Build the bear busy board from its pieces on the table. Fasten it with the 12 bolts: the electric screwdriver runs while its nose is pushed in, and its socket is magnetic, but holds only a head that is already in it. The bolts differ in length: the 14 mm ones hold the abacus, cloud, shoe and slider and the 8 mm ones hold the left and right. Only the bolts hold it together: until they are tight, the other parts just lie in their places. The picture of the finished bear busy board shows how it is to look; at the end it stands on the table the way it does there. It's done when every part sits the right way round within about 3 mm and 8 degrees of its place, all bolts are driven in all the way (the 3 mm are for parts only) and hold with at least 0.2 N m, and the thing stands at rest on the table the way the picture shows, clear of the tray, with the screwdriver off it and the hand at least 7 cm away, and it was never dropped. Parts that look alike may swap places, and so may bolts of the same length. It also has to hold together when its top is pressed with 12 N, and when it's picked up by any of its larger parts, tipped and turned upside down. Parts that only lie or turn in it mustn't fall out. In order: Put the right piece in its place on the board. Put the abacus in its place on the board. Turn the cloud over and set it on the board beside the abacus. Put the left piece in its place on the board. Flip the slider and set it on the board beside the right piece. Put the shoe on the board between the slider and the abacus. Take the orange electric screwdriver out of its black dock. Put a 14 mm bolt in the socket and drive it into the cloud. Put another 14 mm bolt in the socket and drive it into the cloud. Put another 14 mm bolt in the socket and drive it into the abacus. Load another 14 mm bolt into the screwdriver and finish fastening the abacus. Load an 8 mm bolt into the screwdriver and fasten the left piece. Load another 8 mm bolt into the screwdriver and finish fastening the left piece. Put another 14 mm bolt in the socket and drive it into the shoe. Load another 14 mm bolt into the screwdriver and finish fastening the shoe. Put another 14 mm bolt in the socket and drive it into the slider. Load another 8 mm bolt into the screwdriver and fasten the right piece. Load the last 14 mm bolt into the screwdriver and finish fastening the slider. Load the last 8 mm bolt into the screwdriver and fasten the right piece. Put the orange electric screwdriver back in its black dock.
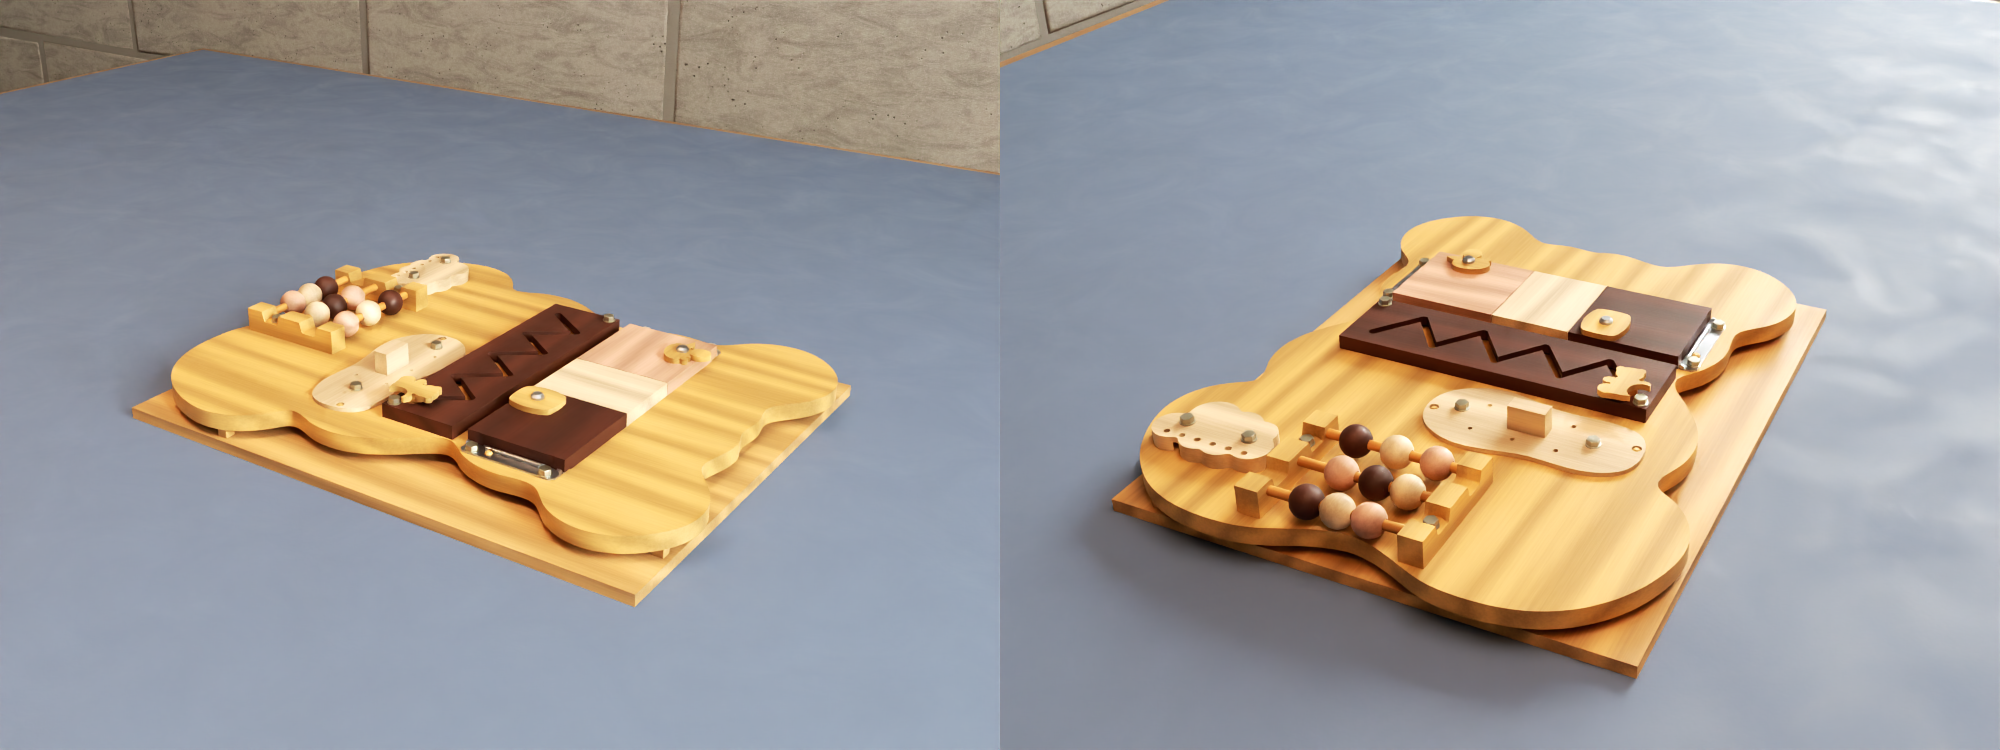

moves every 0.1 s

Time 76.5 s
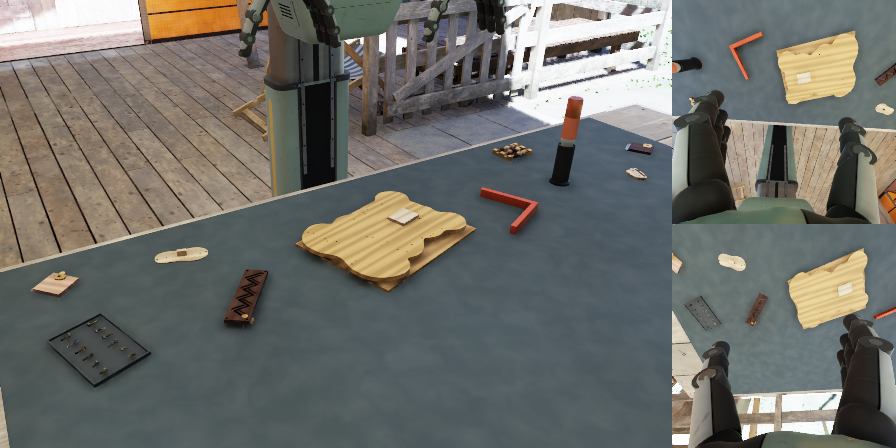C530 R482556499500600500587500550126t500425645i523574647m500574647r477574647e424469550 L559559535500600500413500450126t500576645i523426647m500426647r477426647e594477603

hold
hold
hold
hold
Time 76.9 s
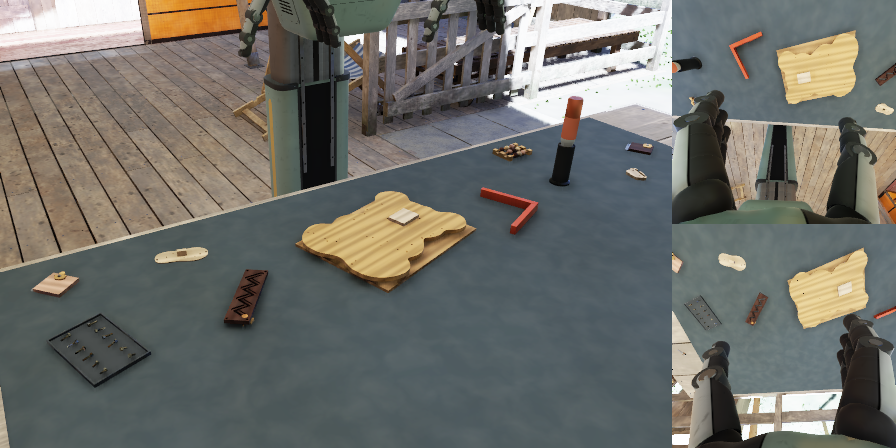C530 R482556499500600500587500550126t500425645i523574647m500574647r477574647e424468549 L559559535500600500413500450126t500576645i523426647m500426647r477426647e594475602

L500498502
hold
hold
hold
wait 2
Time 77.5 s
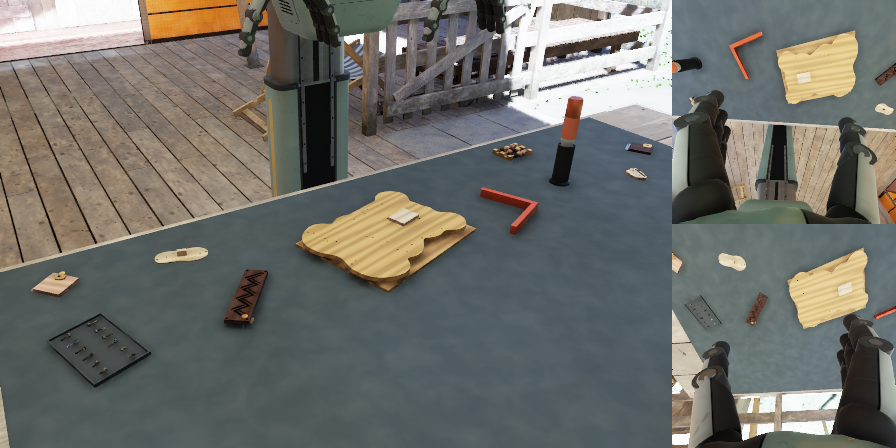C530 R482556499500600500587500550126t500425645i523574647m500574647r477574647e424468549 L558559535500600500413500450126t500576645i523426647m500426647r477426647e594475602

R498498501499501500500
R494497498499502499500
R489496494498503498500
R484495491498504498500
